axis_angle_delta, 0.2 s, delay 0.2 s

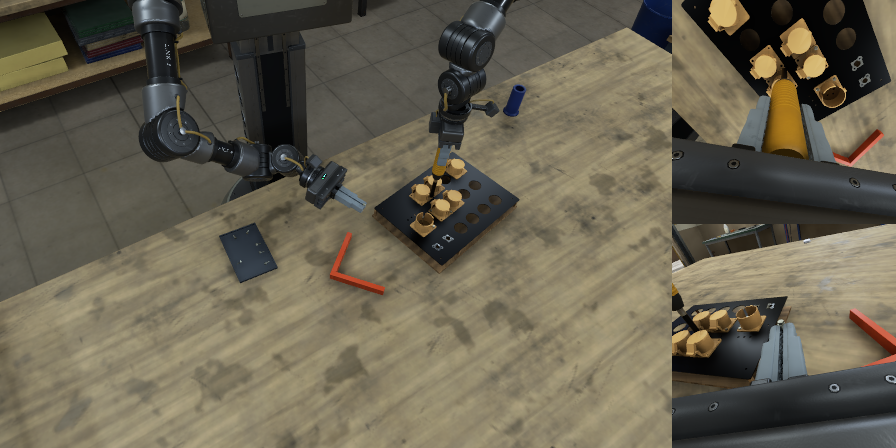R 543 63 104, 75 64 -18, 65 -76 -1, 2. L 521 271 191, 0 0 -100, 91 -42 0, 30. Base. Camera 1242 -256 1047, -56 21 -80, 31 95 3

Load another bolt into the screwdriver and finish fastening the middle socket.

right position: 0.0 0.0 0.0; rotation: -0.45 0.74 -0.50 0.1; gripper: 0.0
left position: 0.1 0.1 3.3; rotation: -0.98 0.11 -0.18 0.2; gripper: 0.0
base: 0.0 0.0 0.0
